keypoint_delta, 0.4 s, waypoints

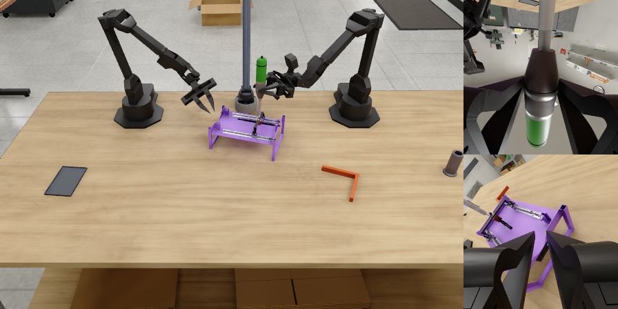R -87 827 1297, 54 57 -62, -84 44 -33, 15. L 90 703 1252, -90 -11 -42, 43 0 -90, 36. Camera 956, -1 63 78, 100 1 0

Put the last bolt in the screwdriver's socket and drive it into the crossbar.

R500500500497502498504498501 L499503500496502508504502490
